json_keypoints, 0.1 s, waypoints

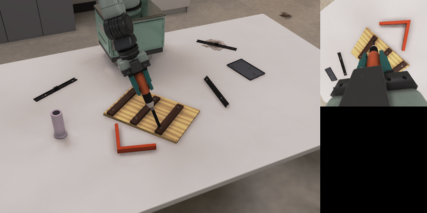R 473 -131 171, 32 24 -92, -6 -96 -27, 35. Camera 1382 -508 884, -70 34 -63, 42 91 2
{"arm": {"points": [434.5, -160.3, 280.8, 474.4, -104.8, 178.4, 471.3, -157.5, 163.3]}}

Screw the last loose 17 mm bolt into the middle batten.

{"arm": {"points": [434.6, -159.6, 284.0, 473.5, -121.6, 176.6, 472.2, -140.8, 171.1]}}
